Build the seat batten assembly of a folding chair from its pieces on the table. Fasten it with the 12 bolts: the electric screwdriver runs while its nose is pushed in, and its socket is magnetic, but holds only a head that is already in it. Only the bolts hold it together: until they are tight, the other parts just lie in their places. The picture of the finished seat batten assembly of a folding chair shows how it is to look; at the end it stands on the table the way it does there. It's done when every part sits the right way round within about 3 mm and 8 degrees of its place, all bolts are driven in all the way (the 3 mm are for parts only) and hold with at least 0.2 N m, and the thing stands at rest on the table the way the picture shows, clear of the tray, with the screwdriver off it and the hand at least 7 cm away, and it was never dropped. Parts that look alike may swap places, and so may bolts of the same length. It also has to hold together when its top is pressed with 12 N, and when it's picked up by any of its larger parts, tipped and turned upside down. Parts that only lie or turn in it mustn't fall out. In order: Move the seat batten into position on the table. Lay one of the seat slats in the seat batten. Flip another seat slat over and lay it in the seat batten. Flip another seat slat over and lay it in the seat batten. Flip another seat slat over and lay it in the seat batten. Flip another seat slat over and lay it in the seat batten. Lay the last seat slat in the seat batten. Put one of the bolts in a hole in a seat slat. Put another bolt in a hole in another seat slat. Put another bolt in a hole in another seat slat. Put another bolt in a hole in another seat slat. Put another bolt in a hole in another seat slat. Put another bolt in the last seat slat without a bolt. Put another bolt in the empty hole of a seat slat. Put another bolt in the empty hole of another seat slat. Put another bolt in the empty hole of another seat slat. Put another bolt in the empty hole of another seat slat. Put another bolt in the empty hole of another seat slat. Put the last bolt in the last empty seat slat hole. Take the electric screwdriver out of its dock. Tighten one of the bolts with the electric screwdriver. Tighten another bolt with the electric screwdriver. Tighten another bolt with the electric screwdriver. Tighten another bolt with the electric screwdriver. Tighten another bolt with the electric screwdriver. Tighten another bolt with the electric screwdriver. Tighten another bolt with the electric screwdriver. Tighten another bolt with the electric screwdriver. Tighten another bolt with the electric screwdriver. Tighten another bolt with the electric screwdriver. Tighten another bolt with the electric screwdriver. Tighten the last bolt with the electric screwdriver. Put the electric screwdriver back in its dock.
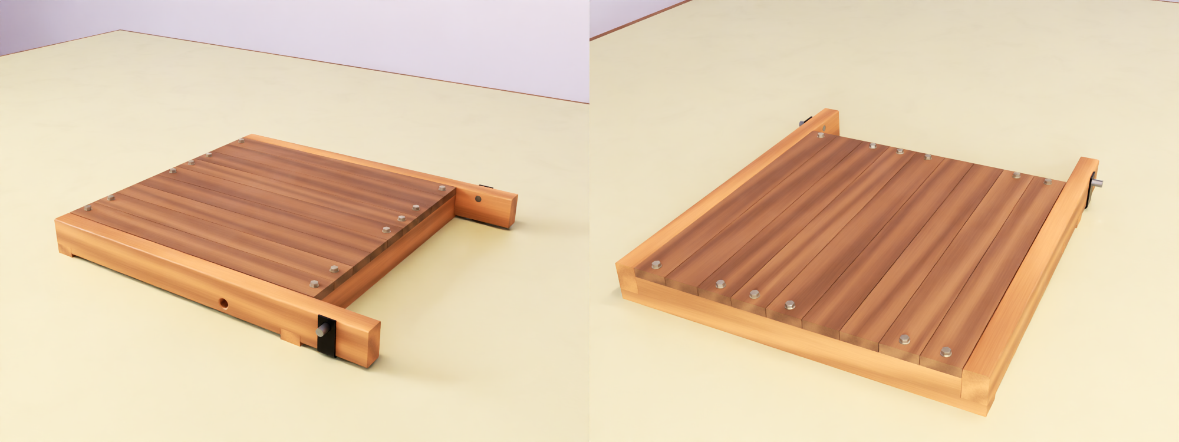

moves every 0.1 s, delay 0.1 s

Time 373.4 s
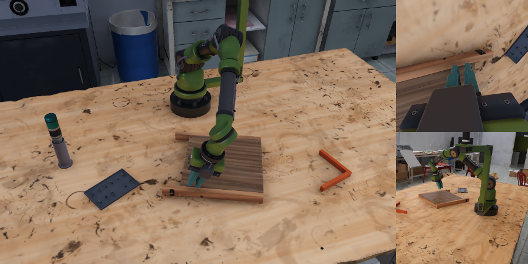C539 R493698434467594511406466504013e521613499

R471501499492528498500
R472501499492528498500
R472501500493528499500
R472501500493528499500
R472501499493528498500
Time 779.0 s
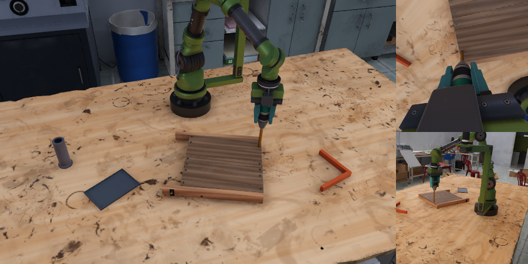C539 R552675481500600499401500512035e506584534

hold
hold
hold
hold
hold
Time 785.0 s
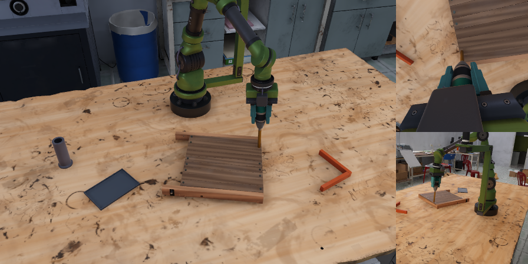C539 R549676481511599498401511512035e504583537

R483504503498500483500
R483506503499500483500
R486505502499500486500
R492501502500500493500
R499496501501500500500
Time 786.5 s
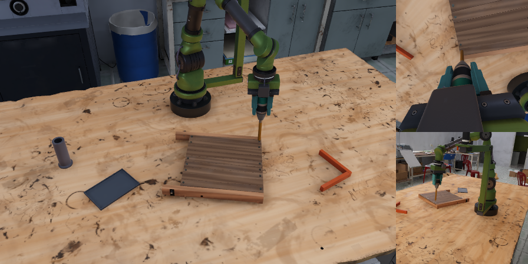C539 R551670486503600498401503512035e502582541

R503499502500500502500
hold
hold
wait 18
R501500501
R501502503
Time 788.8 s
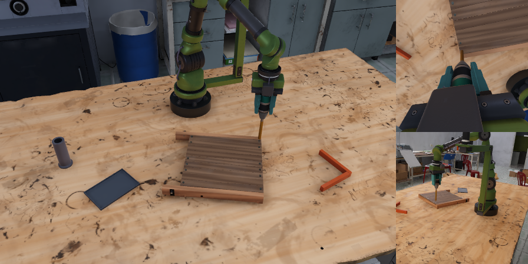C539 R553670487500600499401500512035e503583540

R501505504
R501506502
R500506501
R500507500
R500507500
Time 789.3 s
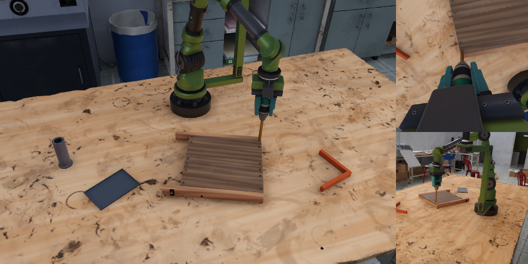C539 R553673488500600498401500512035e504583539

R500505500
R500504500
hold
hold
hold
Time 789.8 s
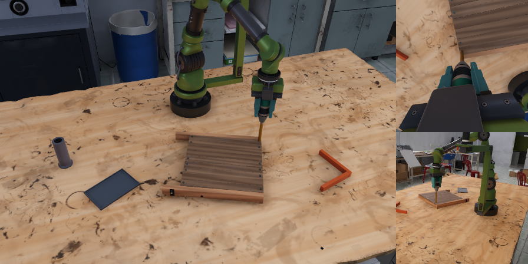C539 R553674488500600499401500512035e504583539

R500504500
hold
hold
hold
hold
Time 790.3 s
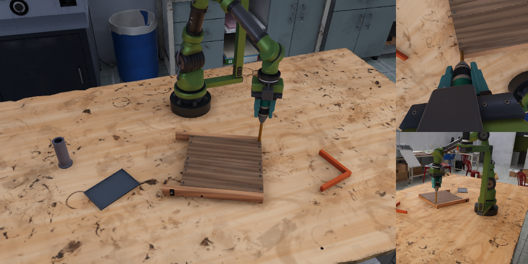C539 R553675488500600499401500512035e504583538

hold
hold
R500503500
R500504500
hold
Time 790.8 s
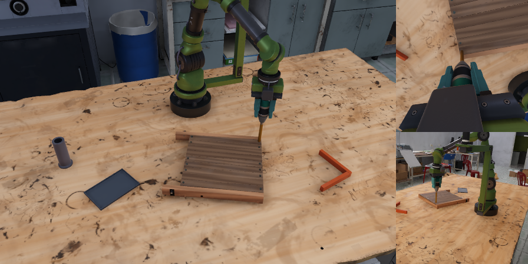C539 R553675488500600499401500512035e504583538

hold
hold
hold
hold
hold
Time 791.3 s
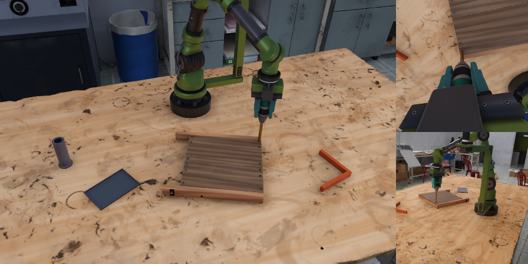C539 R553675488500600499401500512035e504583538

hold
R500503500
hold
R500503500
hold
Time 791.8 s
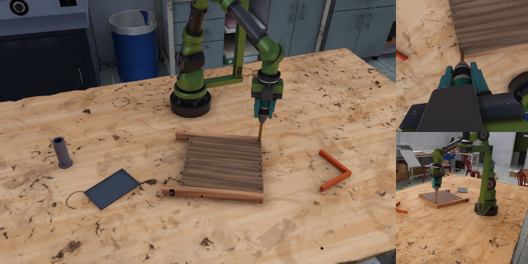C539 R553675488500600499401500512035e504583538

R500504500
R500503500
hold
hold
R500503500
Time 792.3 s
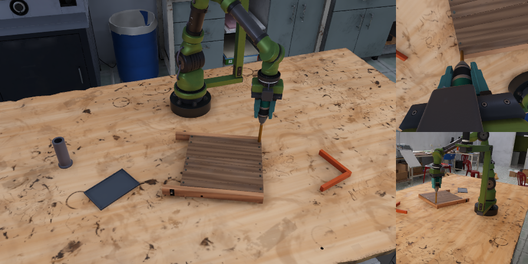C539 R553675488500600499401500512035e504583538

R500504500
hold
hold
hold
hold
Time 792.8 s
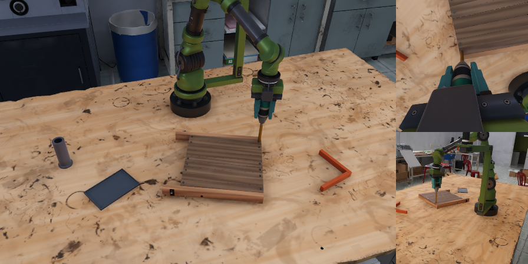C539 R553676488500600499401500512035e505583538

hold
hold
R500503500
hold
R500504500
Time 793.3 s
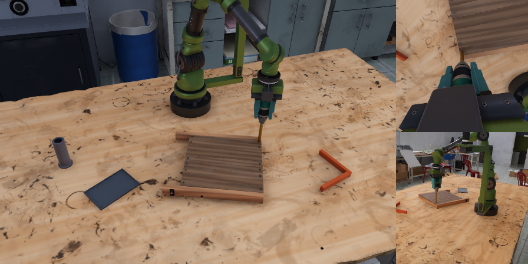C539 R553676488500600499401500512035e505583538

hold
R500503501
hold
hold
R500504500
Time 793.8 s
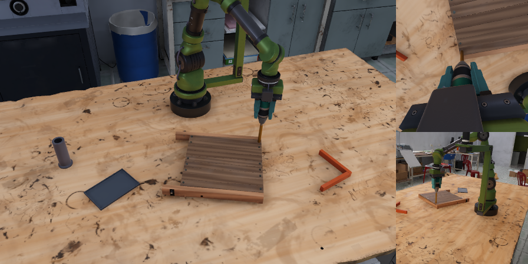C539 R553676488500600499401500512035e505583538

hold
hold
hold
hold
hold
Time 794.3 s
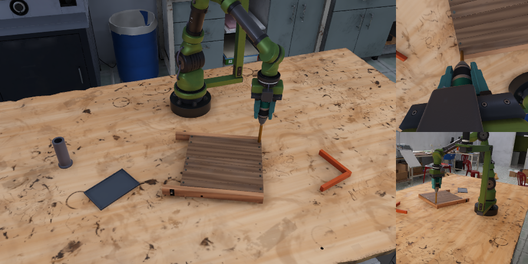C539 R553676488500600499401500512035e505583538

hold
hold
R497503501500500496500
R489502502499500489500
R484502502498500483500
